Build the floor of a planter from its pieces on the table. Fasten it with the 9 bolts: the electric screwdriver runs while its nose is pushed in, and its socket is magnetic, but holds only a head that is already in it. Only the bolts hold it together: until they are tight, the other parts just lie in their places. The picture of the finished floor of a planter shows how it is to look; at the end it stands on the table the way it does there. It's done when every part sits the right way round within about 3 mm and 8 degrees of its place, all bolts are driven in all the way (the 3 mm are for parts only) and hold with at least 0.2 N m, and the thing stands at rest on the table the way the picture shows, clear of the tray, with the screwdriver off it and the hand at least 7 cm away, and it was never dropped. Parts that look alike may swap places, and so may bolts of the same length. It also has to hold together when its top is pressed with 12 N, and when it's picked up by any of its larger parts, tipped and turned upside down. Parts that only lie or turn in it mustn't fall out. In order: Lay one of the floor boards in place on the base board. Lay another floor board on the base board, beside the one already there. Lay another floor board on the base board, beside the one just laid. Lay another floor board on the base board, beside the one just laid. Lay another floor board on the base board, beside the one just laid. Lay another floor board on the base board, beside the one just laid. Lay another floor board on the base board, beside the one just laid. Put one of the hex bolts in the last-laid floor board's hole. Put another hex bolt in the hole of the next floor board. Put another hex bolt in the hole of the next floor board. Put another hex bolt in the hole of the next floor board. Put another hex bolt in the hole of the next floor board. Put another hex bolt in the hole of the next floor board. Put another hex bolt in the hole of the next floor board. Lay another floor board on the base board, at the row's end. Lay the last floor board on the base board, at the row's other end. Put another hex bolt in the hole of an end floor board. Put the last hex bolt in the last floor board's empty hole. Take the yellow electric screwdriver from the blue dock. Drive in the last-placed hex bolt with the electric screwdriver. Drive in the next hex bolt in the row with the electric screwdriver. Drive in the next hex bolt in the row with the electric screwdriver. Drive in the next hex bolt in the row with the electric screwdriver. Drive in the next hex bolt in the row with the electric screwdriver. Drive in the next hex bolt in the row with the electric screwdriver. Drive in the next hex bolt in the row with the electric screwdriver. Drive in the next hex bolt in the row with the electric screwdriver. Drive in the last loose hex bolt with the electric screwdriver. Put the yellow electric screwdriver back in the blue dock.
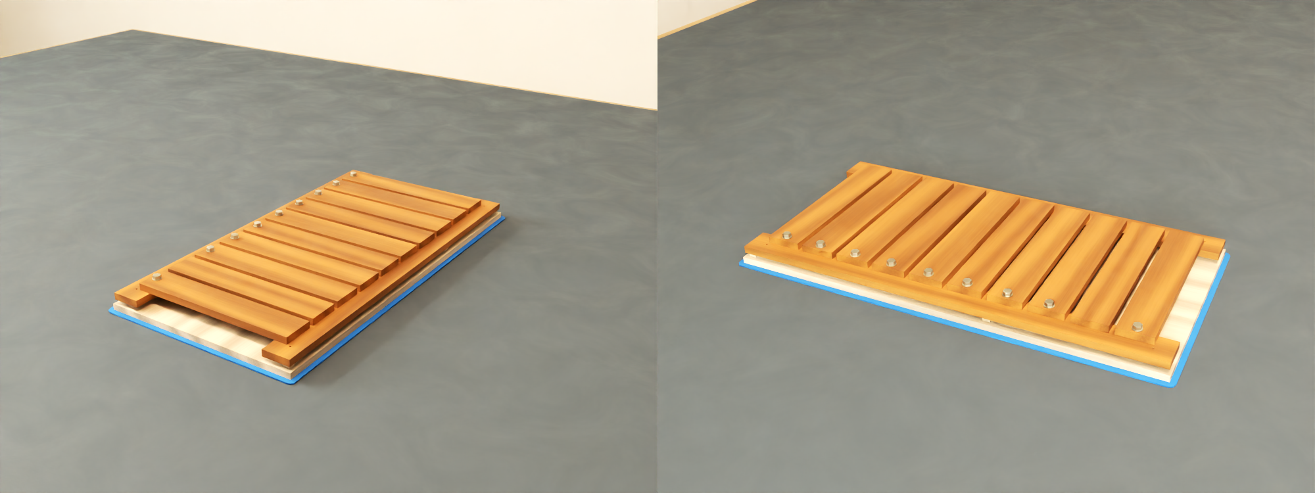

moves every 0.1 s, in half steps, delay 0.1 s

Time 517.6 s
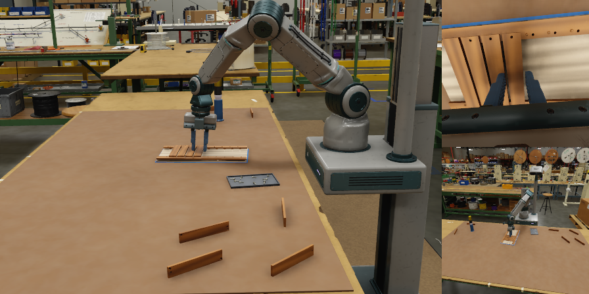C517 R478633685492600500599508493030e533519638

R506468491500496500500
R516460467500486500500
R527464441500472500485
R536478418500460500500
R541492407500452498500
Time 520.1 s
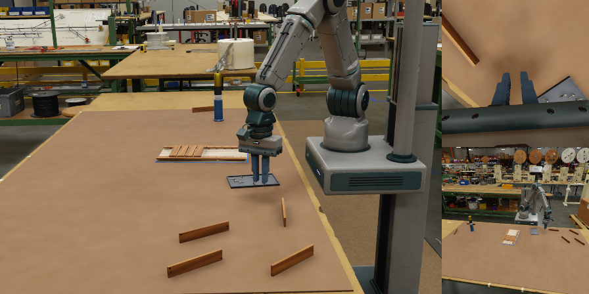C517 R526625577501600499411502545015e572502616

R536498410500458500500
R532498419500470500500
R528498433498480500500
R527500449498488500500
R516500467
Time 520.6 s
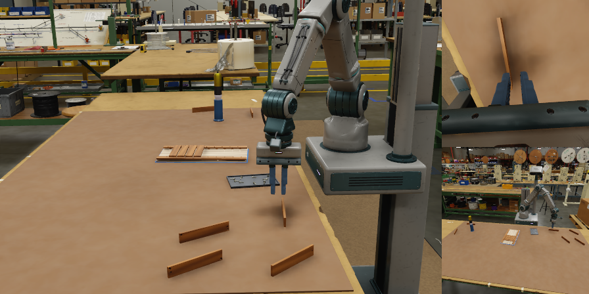C517 R534625557501600500401501512015e573507607

R509500481500498500500e510504486
R504502493500498500500
hold
hold
hold
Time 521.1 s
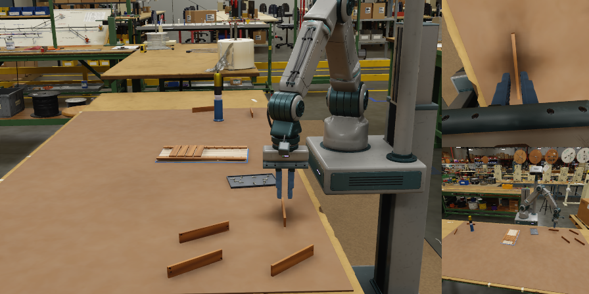C517 R538625550501600500400501507015e575508604

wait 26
R500506502
R497520503
R497532503
R500538502
R501536502
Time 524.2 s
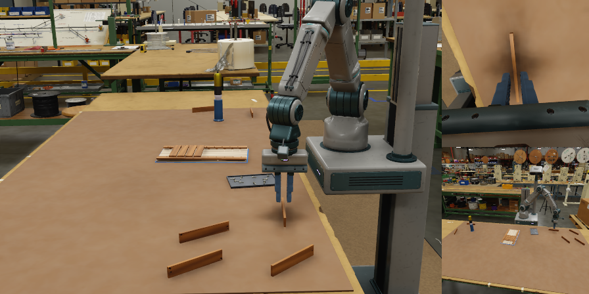C517 R537629551501600500400501508015e573509603

R500526500
R498516500
R496508501
R493502502
R489500502
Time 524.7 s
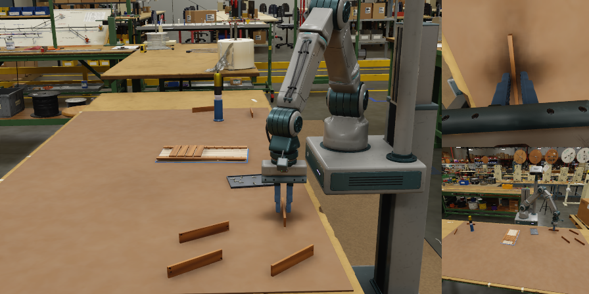C517 R537635551501600500400501508015e571512600

R489500502
R491500502
R494500501500500500504
R494500501
R496502501500502500507
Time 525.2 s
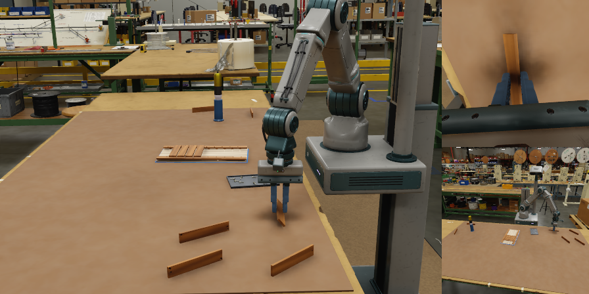C517 R535635551501600500400501508020e570513600

R498502501
R498504500500500500508
R498506500
R498506500500500500507
R500506500
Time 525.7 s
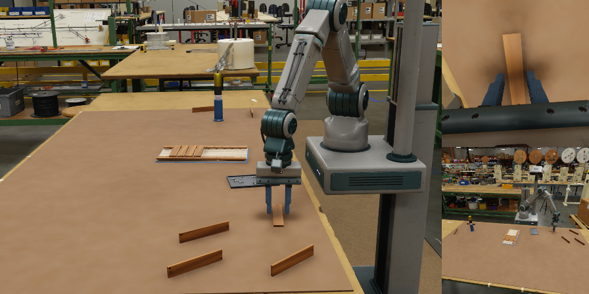C517 R534636551501600500400501508035e569513600

R500504500
R500506500
hold
R500502500
hold
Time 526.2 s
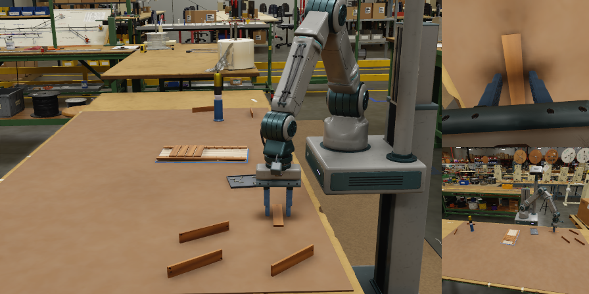C517 R534637551501600500400501508042e569514599

hold
hold
hold
R500500502
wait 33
R500500500500500502489
hold
R502500500500500500500
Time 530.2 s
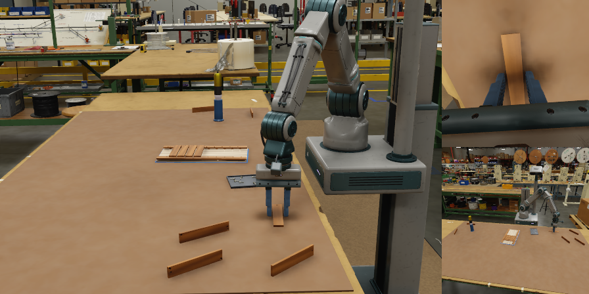C517 R534638551500600500400500508031e569514599

hold
hold
R500500500500500500495
hold
R500500500500500500495
hold
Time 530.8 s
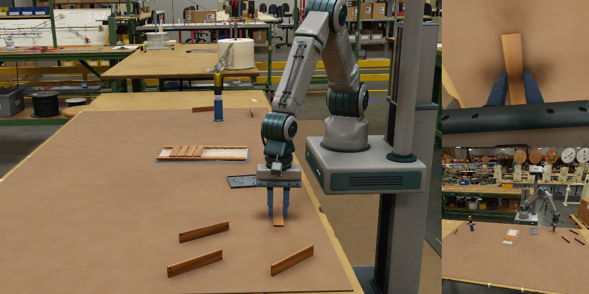C517 R534638551501600500400501508026e569514599

hold
hold
R500500500500500500496
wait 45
R500494500
R500478500
R499458506
R492440523
R483440543
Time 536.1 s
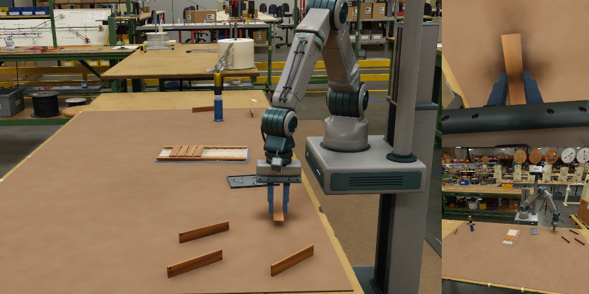C517 R534635551501600500400501508024e570512601

R475462572
R470486592
R468498599500500502500
R468500601
R465500603501500502500e494482542
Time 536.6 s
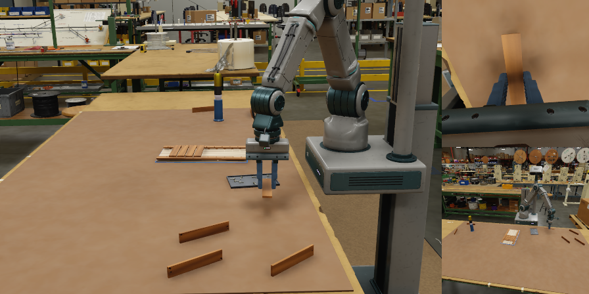C517 R527625570500600499400500508024e570503615

R461500604
R462500600
R462498600501500502500
R466498601
R468500601
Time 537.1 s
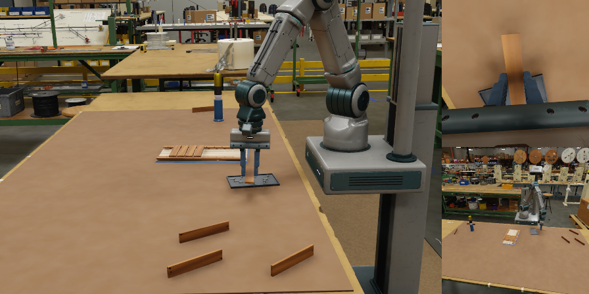C517 R517625597499600500400499508024e567499627

R468502601500500502500
R466500601
R468498601501500502500
R468500601501500502500
R466502599e484502533
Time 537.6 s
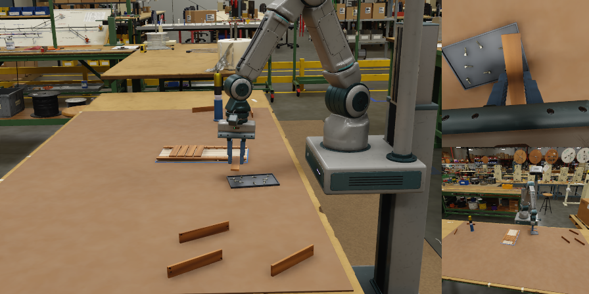C517 R508625623497600500400497508024e563497638

R462502600501500502500
R460500599
R462498600500500502500
R462498600500500502500
R462498598
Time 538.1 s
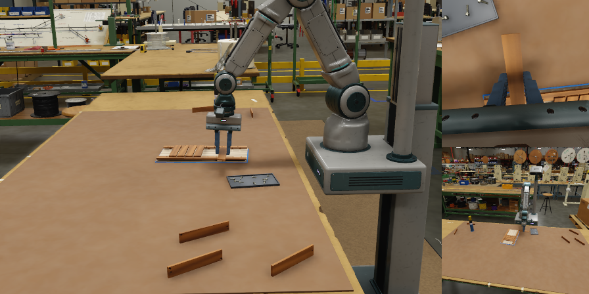C517 R499625647495600500400495508024e558499649

R466498599501500502500
R468498599
R469500593
R468506581e474518531
R478520558
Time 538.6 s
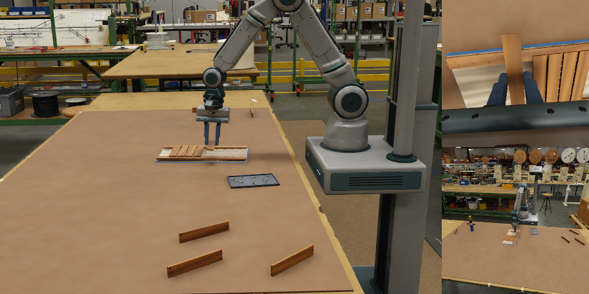C517 R489625675494600500400494508024e551502660

R487530536
R494526517
R499518506
R500510502500500502500
hold
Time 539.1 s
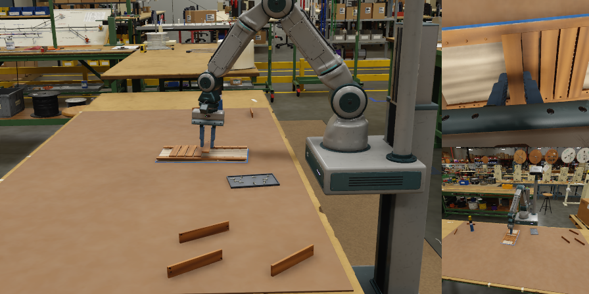C517 R486630684494600500400494508024e545507664

hold
R500500498
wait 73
R500502500
R500508502
R500512502502502500500
